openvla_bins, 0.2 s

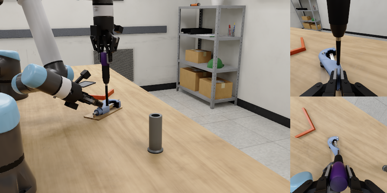R -153 -154 1100, 0 96 29, 79 17 -58, 34. L -189 26 1118, 63 34 70, 68 21 -71, 6. Camera 1163, 0 -96 -29

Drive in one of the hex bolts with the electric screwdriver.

128 128 128 128 128 128 1 128 128 128 128 128 128 24
